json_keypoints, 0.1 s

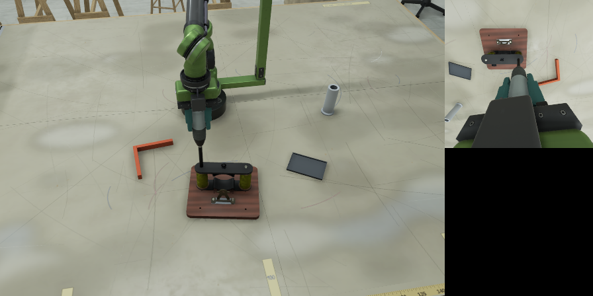R 378 -48 1019, 0 0 -100, -1 -100 0, 35. Camera 1078 -95 1652, -69 11 -72, 15 99 0
{"arm": {"points": [377.9, -48.2, 1139.4, 378.4, -20.7, 1019.4, 378.1, -75.5, 1019.3]}}

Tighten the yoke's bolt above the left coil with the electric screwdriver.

{"arm": {"points": [377.9, -48.4, 1134.3, 378.4, -25.7, 1014.4, 378.1, -70.5, 1014.3]}}
